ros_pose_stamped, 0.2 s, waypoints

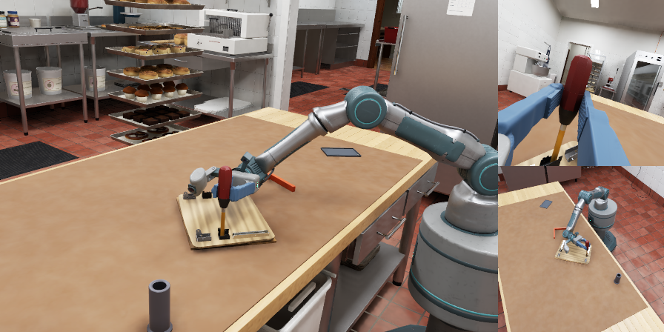R 536 613 143, -27 95 15, 96 27 -1, 30. Base. Camera -102 1409 609, 53 -77 -36, -81 -59 7
pose: {position: {x: 0.5355, y: 0.6129, z: 0.1429}, orientation: {x: -0.395, y: -0.518, z: -0.455, w: 0.607}}
gripper: {position: 0.0304}
base: {forward: 0.0000, left: 0.0000, turn_left: 0.000}

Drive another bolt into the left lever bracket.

pose: {position: {x: 0.5332, y: 0.6164, z: 0.1436}, orientation: {x: -0.400, y: -0.529, z: -0.451, w: 0.598}}
gripper: {position: 0.0004}
